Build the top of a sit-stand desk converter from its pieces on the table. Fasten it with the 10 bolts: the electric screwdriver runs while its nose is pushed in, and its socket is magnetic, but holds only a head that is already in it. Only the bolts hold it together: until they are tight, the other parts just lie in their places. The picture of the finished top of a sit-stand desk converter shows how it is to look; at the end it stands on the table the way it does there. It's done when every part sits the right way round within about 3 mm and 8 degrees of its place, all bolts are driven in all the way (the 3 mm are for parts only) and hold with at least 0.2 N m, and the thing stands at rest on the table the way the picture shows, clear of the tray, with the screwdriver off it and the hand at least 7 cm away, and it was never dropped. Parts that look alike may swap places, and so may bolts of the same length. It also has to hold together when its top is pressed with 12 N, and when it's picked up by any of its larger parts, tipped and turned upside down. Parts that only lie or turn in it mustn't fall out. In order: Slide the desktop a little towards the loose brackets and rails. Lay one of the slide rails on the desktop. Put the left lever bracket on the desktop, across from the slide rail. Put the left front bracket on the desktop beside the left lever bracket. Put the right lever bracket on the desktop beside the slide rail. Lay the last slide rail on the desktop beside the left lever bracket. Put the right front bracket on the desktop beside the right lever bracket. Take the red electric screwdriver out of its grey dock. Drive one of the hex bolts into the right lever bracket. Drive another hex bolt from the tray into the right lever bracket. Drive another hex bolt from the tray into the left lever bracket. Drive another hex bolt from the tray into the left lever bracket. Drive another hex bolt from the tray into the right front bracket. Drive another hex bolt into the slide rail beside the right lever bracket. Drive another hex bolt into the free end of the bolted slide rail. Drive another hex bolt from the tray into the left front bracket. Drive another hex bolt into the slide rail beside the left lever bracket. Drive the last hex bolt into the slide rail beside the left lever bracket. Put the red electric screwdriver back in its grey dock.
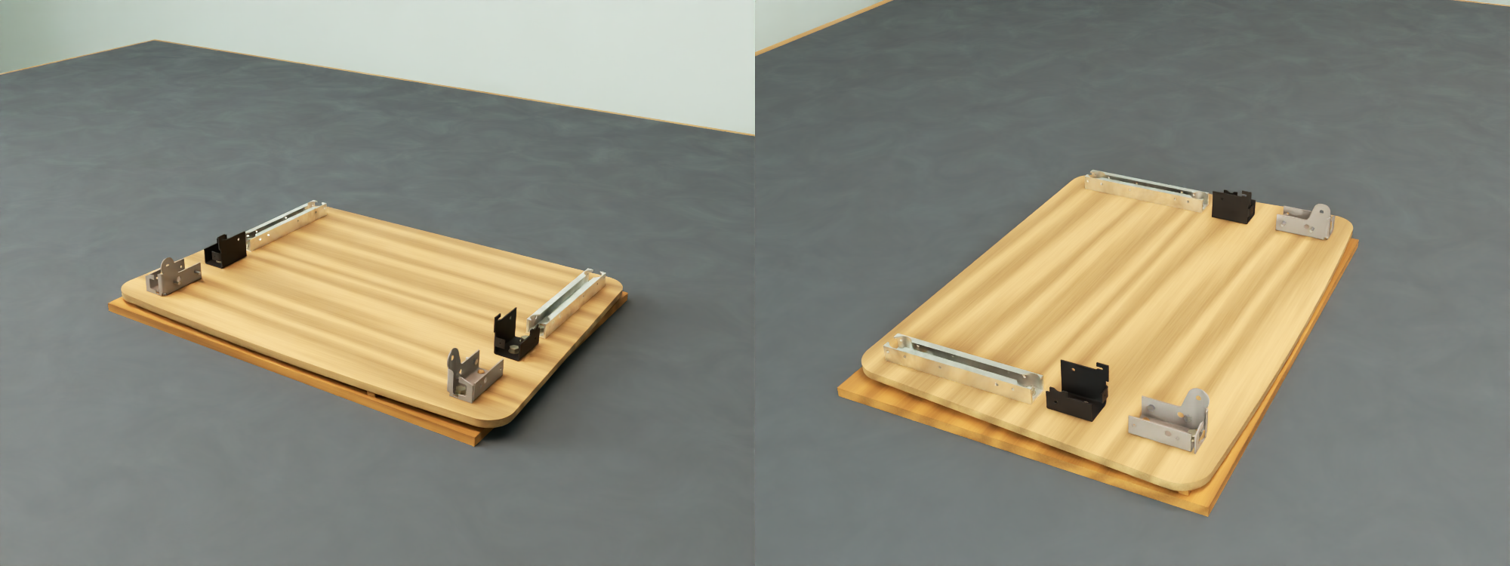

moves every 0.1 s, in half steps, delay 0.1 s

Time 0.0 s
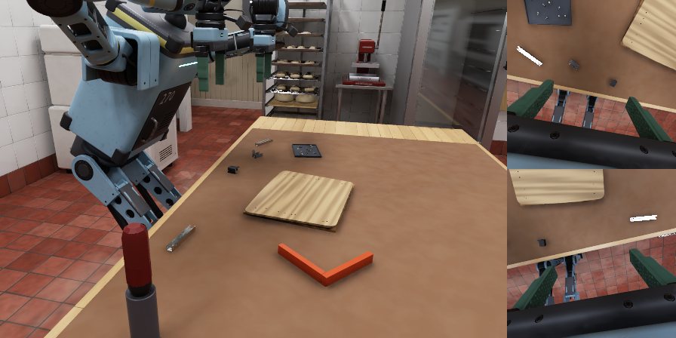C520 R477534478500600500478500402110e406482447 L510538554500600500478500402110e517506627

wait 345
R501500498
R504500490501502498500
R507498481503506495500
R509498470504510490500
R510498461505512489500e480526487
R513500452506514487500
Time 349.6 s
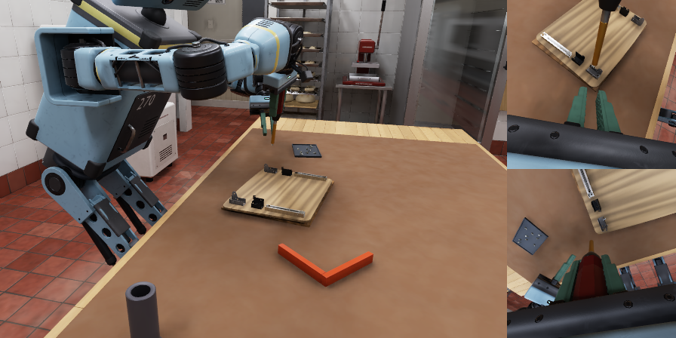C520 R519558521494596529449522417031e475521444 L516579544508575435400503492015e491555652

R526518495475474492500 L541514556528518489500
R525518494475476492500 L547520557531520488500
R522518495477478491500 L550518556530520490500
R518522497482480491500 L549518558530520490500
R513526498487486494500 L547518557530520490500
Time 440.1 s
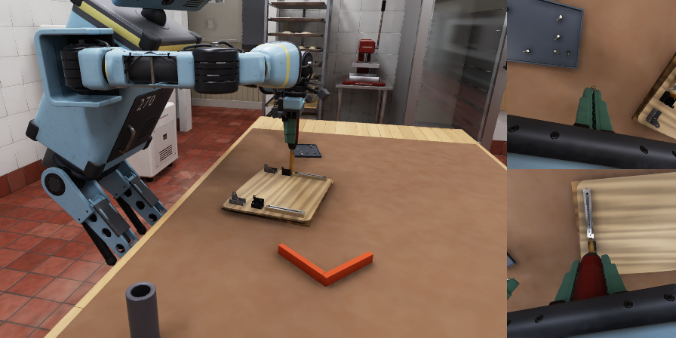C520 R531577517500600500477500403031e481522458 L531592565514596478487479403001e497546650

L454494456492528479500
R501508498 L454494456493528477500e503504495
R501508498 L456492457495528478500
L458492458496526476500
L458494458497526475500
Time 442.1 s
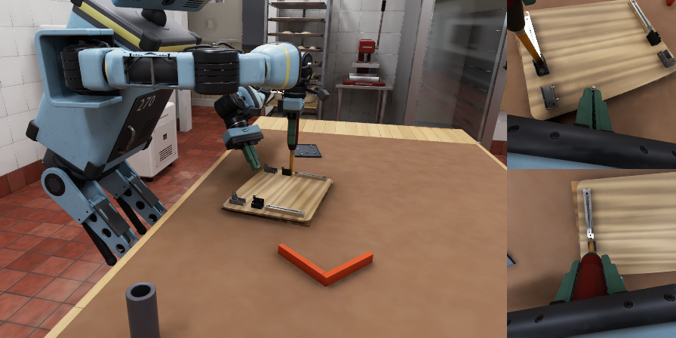C520 R531578517500600499477499403031e482522458 L506598511540574446420500440001e503562615

L508514491
L505508496
L503504499
L501502498
hold
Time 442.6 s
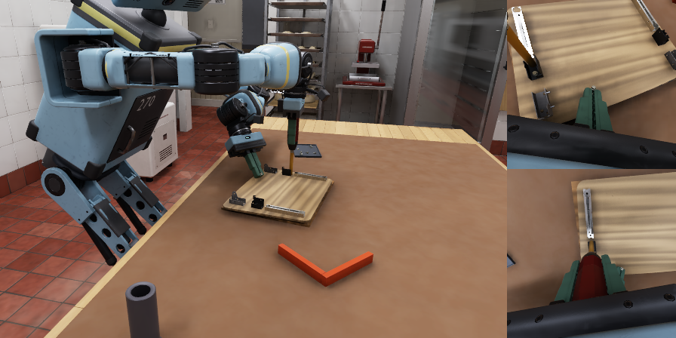C520 R531578517500600499477499403031e482522458 L507602508540574446420500440001e503564613

R500506500
R500502500
R500500500
R500498500
R501498498
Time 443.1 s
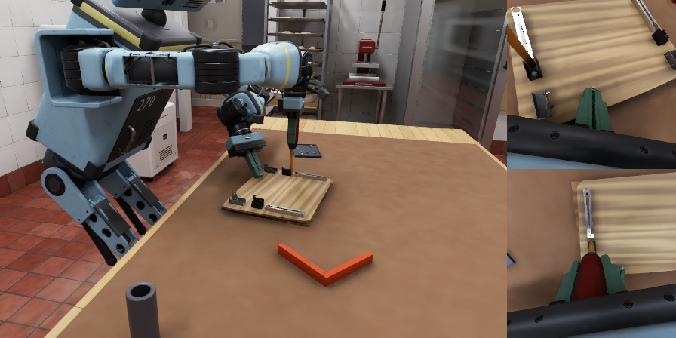C520 R531577517500600499477499403031e482522458 L507602508540574446420500440001e503564613

R500498500
hold
hold
R500498500
hold
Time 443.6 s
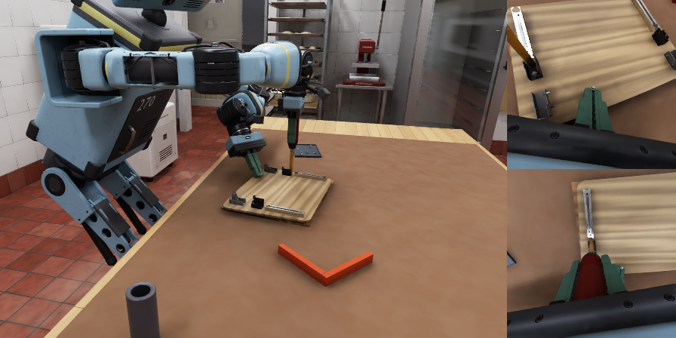C520 R531577517500600500477500403031e481522458 L507602508540574446420500440001e503564613

hold
hold
hold
hold
hold
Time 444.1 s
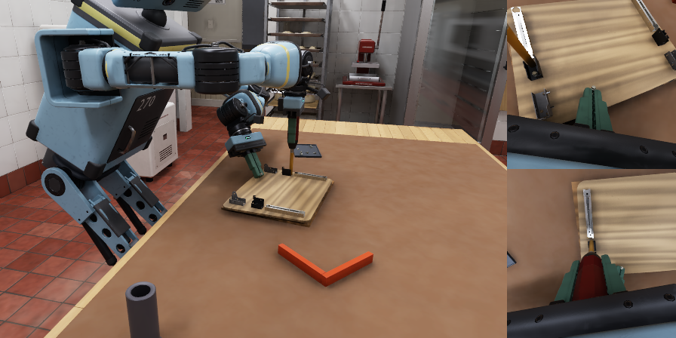C520 R531577517500600500477500403031e481522458 L507602508540574446420500440001e503564613

hold
hold
hold
hold
hold
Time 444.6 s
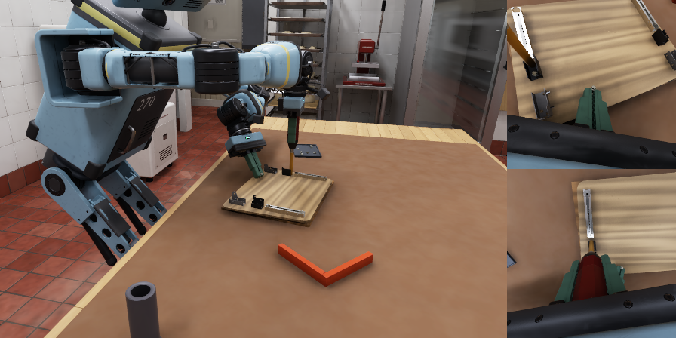C520 R531577517500600500477500403031e481522458 L507602508540574446420500440001e503564613

hold
hold
hold
hold
hold
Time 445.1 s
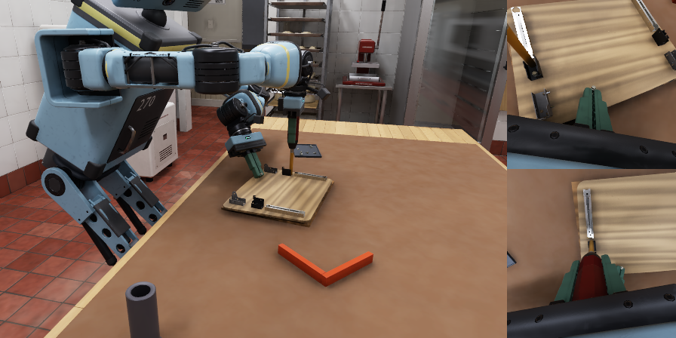C520 R531577517500600500477500403031e481522458 L507602508540574446420500440001e503564613

hold
hold
hold
hold
hold
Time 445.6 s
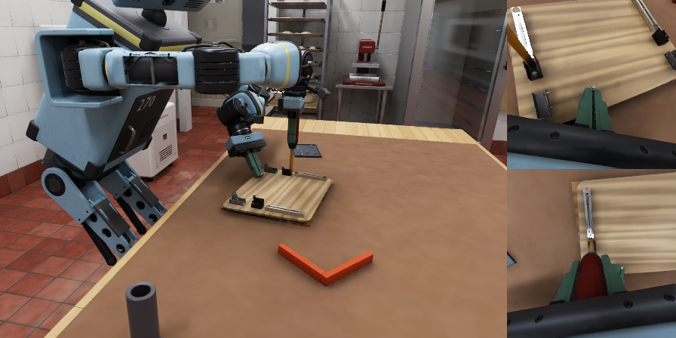C520 R531577517500600500477500403031e481522458 L507602508540574446420500440001e503564613

hold
hold
hold
hold
hold
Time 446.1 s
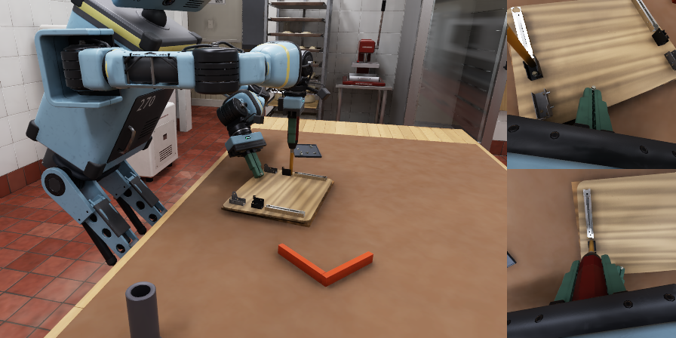C520 R531577517500600500477500403031e481522458 L507602508540574446420500440001e503564613

R500496500
R498492499
R497488501
R493488503
R487494506
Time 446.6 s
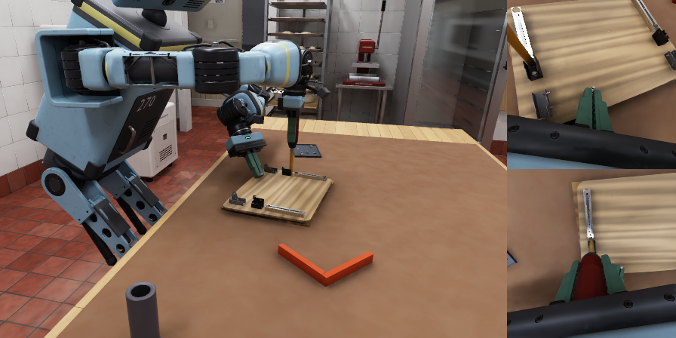C520 R530576517500600500477500403031e481521457 L507602508540574446420500440001e503564613

R485496505 L500502500
R488500504
R490506505
R493510503
R498512499
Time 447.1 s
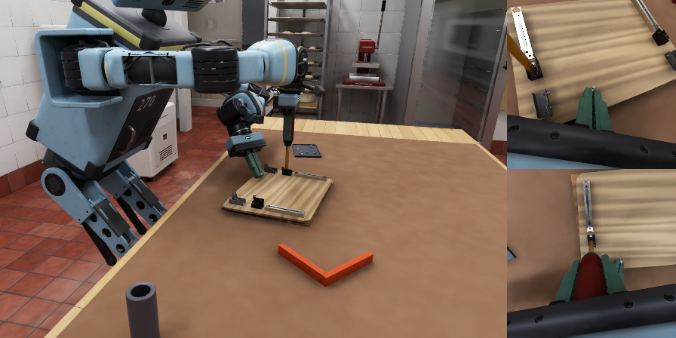C520 R527575519500600499477500403031e481521457 L507602508540574446420500440001e503564613

R500512500
R500514500
R500510500
R500512500
hold
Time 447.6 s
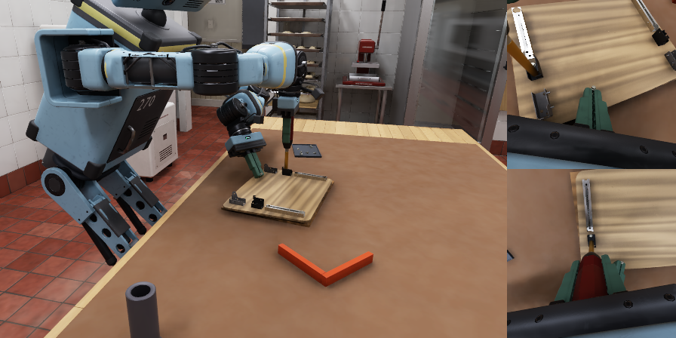C520 R527577519500600499477500403031e481522457 L507602508540574446420500440001e503564613

hold
hold
R498510499
hold
hold
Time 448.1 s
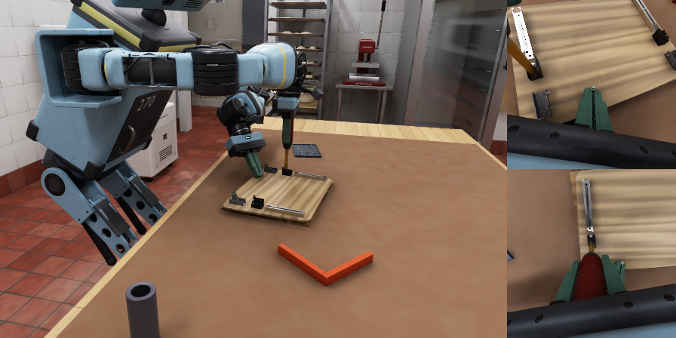C520 R527577519500600499477500403031e481522457 L507602508540574446420500440001e503564613

hold
hold
hold
hold
hold
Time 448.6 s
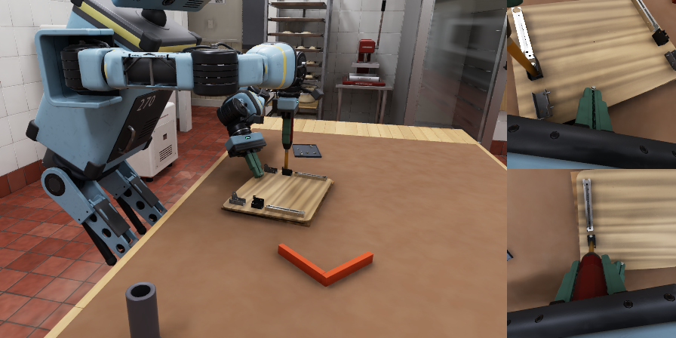C520 R527578519501600500478500403031e481522456 L507602508540574446420500440001e503564613

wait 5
R500508500
R500506500
R500502500
R500500500
R500498500
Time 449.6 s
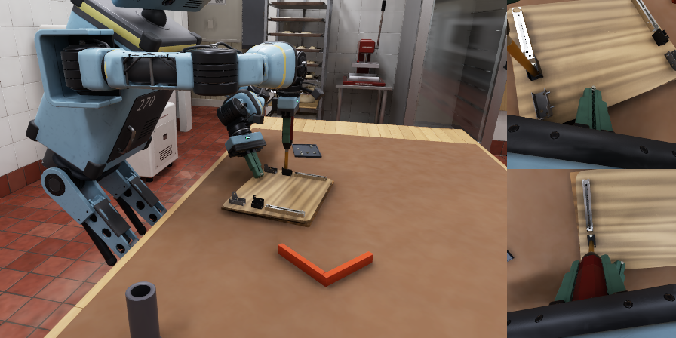C520 R527577519500600500477500403031e481522457 L507602508540574446420500440001e503564613

R500498500
R498498499
hold
hold
hold
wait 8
